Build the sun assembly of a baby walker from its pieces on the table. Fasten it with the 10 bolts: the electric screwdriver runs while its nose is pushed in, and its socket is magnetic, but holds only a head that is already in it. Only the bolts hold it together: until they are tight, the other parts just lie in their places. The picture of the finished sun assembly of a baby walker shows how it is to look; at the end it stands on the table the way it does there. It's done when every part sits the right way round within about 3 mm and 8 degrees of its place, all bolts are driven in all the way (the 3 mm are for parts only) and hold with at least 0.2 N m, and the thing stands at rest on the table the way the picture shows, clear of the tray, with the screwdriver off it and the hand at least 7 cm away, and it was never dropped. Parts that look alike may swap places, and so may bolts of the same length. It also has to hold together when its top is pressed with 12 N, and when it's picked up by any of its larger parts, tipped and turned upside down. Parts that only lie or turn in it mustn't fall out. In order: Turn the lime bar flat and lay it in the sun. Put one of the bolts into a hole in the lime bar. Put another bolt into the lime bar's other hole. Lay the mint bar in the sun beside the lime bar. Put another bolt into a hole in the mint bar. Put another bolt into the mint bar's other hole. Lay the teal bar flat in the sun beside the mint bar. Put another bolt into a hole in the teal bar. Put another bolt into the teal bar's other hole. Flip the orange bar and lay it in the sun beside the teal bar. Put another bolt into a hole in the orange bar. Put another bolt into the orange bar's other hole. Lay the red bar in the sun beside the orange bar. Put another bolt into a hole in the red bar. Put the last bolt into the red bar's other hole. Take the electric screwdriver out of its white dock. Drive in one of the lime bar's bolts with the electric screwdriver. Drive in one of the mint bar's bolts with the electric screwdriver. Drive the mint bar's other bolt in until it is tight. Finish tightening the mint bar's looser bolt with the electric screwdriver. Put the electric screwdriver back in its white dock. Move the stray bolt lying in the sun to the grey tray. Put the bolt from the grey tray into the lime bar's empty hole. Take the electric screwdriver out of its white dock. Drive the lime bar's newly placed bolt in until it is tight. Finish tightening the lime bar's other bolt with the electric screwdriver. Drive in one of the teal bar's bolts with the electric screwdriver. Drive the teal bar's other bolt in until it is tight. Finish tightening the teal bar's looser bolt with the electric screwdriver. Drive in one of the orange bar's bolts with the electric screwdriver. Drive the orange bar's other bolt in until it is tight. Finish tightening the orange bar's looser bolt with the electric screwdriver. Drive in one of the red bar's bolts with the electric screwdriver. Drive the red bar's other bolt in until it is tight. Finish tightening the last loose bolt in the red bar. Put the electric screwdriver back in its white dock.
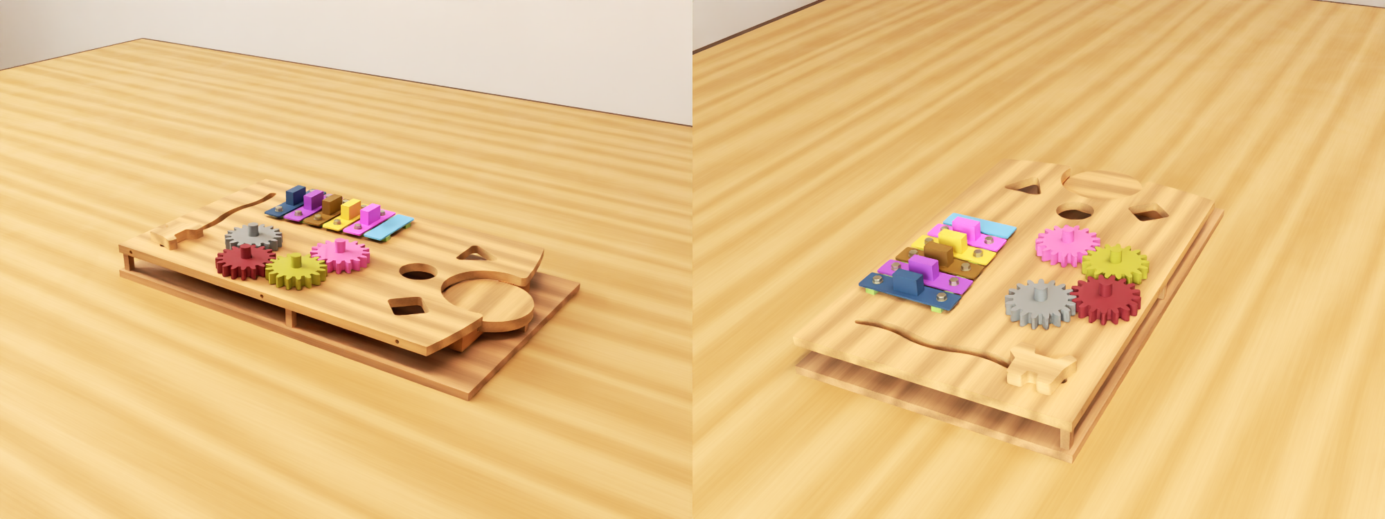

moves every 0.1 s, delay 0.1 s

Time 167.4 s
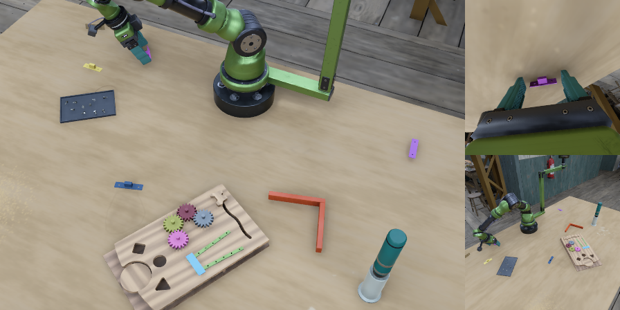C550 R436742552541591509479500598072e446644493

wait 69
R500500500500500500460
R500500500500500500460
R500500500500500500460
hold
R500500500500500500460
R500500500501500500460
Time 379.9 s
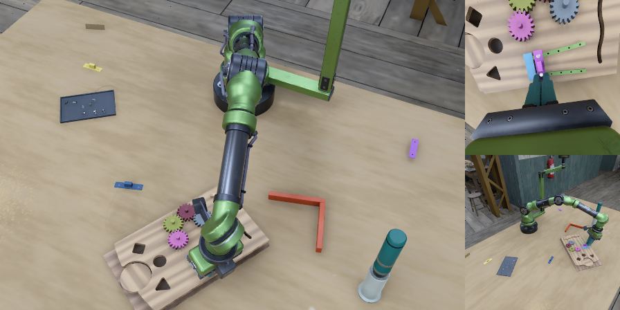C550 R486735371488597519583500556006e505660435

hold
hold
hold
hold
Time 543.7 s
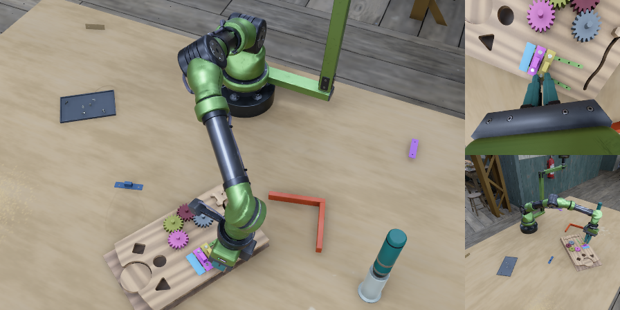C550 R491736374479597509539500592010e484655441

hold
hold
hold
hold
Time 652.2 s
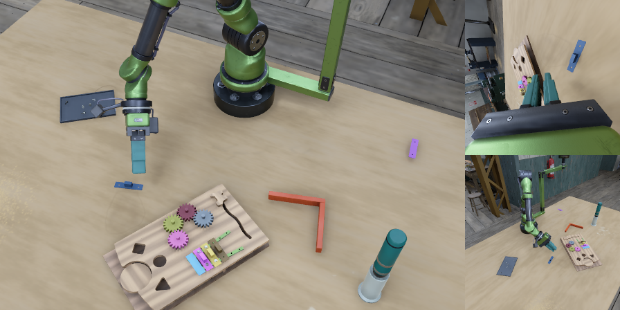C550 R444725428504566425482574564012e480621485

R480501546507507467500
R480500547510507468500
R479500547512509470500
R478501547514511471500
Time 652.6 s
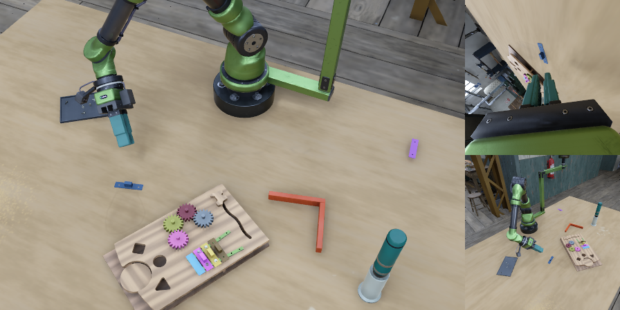C550 R435725449528564429526566570012e466627490

R477501545515513471500
R477502543514514472500
R481503538513514476500
R485502531512512480500e482518509
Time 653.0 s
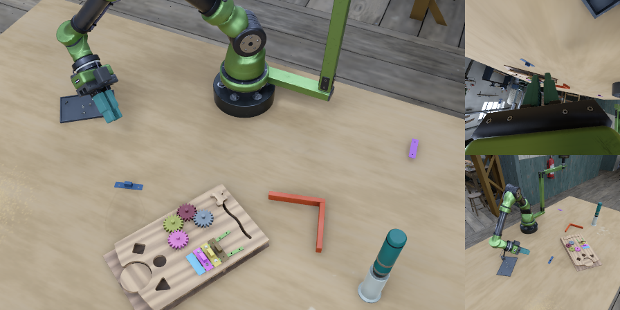C550 R425725470544562435562531572012e454635495

R489502522509509485500e486515502
R493502515506506490500
R496501510504504494500
R497500506502503496500e496505499
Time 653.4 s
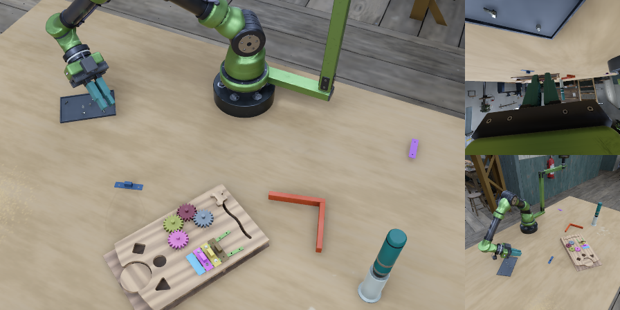C550 R420726481550560437576504565012e448642498

hold
hold
hold
hold
hold
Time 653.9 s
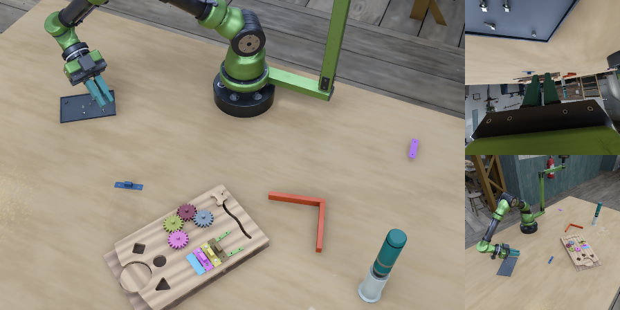C550 R419726482550559437578501563012e447643498

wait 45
R500501501
R498504503
R495508507e494509498
R491514512500501500500
R489520515e486521503
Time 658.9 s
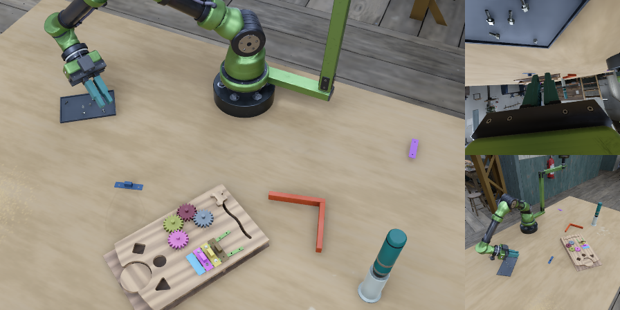C550 R418729485550559437578501562012e445645498

R489520515500501500500e486522501
R491517513e489520499
R494513508
R498510503
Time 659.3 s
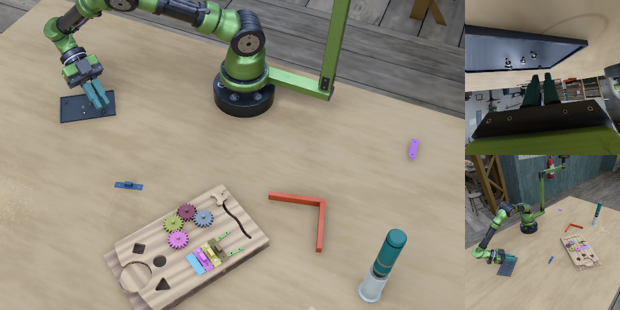C550 R414737491550559436579500562012e439654499

R499507501
R499505500
R500503500
hold
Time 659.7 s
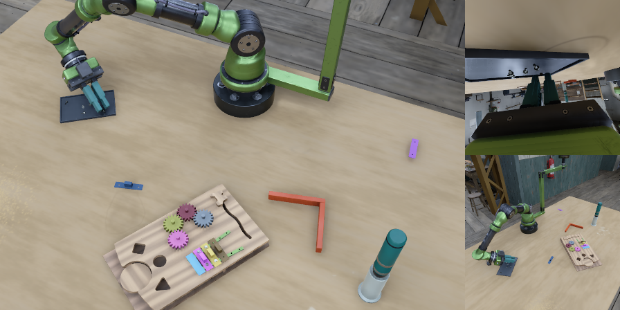C550 R413740491550559436579500561012e438657499

R500500500
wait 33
R500500500500500500488
hold
hold
hold
hold
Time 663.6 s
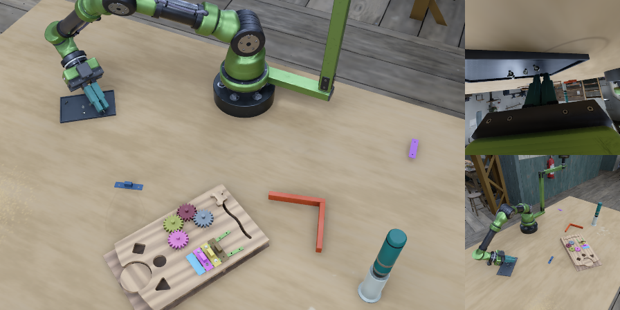C550 R413740491549559436579500561007e438657499

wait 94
R500496500
R501490500
R505482495499497501500
R510476487499491502500
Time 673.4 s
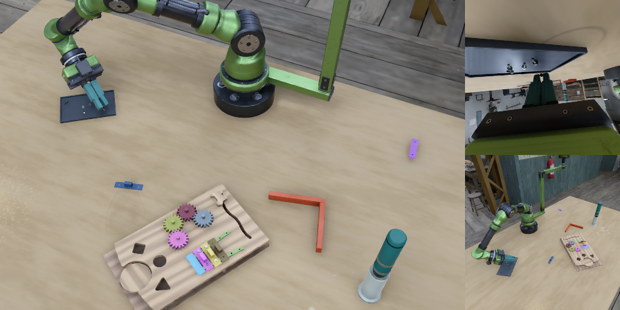C550 R414737491550559436579501562006e439656499

R518476478498484504500
R527481469496477505500
R531486464494473506500
R532490463494472507500
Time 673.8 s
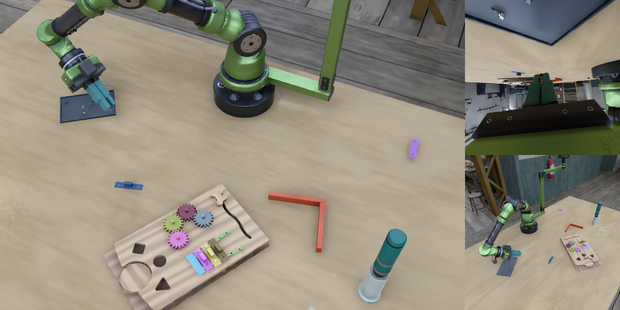C550 R423728479561560449558509581006e445647491

R532494463495472508500
R531498463495472509500
R531501463494472510500
R530503462494472510500e532491470
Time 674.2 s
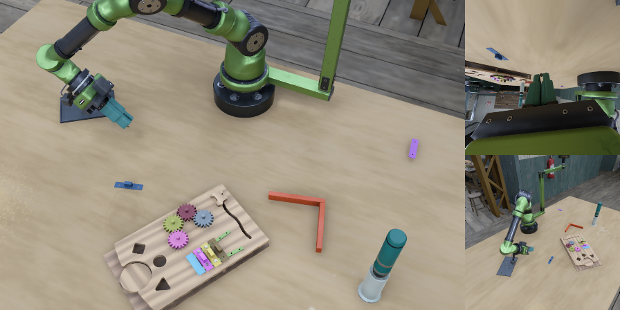C550 R437726463570566473516521596006e456640477

R529503462493473511500
R528502462492474512500
R528501461491474513500
R528501461490474513500
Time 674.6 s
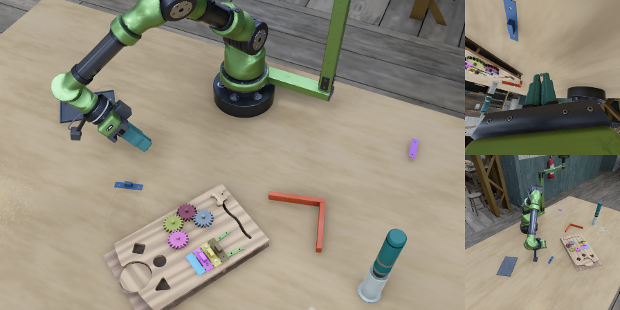C550 R450727445564577494471531591006e471636465

R528500462489474514500
R529499461488475514500
R528500460488475515500
R528501459488475516500
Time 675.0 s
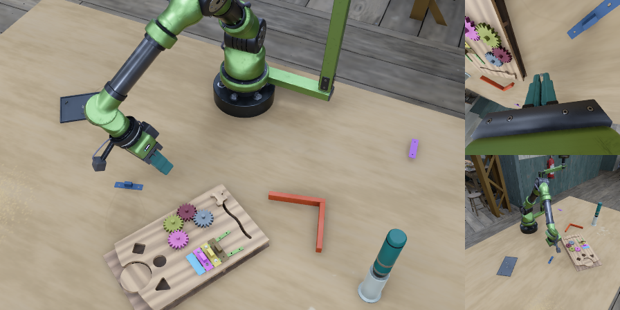C550 R463727428546589502432533565006e486630461

R528501457486475516500
R528500456485475516500
R528500456485476516500
R527500456485476516500
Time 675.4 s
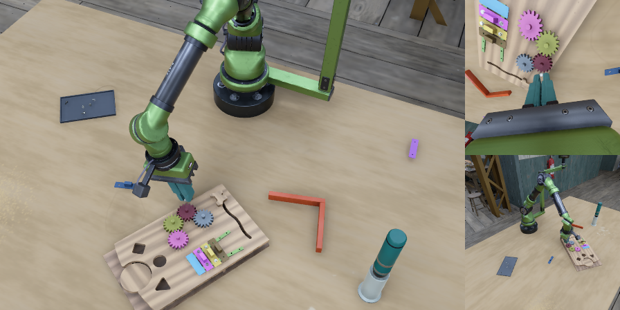C550 R475727409522598496406522527006e500627461

R525500460485478514500
R522499467487482512500
R516501477491488509500
R509505488495493505500
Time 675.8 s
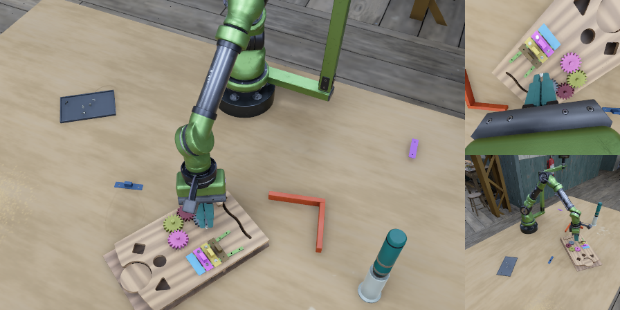C550 R485727392504598481400503494006e509627461

R504507495497497502500
R502505498
R501503499
hold
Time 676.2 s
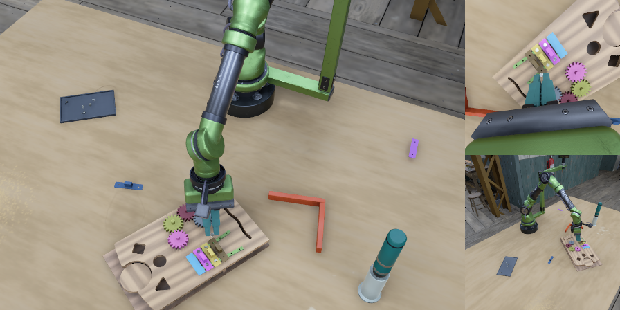C550 R487730390502597477401500490006e511627460

R499500500
hold
hold
hold
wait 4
